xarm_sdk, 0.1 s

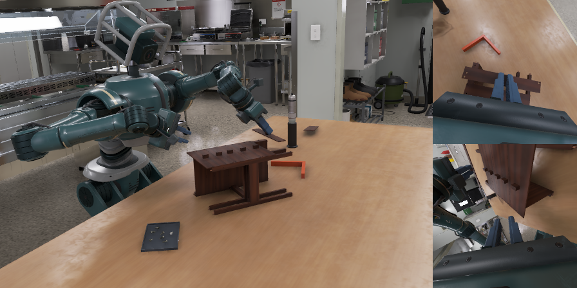R 380 -195 226, 12 88 -46, -18 -44 -88, 17. L 568 3 213, 36 50 -79, 81 -59 0, 7. Base. Camera 1138 -1259 595, -50 82 -29, 86 51 -5
right.set_servo_cartesian([380.0, -195.1, 225.7, -117.5, 6.0, -11.2])
right.set_gripper_position(132)
left.set_servo_cartesian([567.5, 2.9, 212.6, 179.7, -38.1, 54.3])
left.set_gripper_position(53)
base.move(0.0, 0.0, 0.0)

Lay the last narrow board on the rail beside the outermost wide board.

right.set_servo_cartesian([380.3, -194.7, 225.8, -117.5, 6.0, -11.1])
left.set_servo_cartesian([563.1, -2.9, 197.7, 179.9, -37.8, 54.2])
left.set_gripper_position(0)
base.move(0.0, 0.2, 0.0)
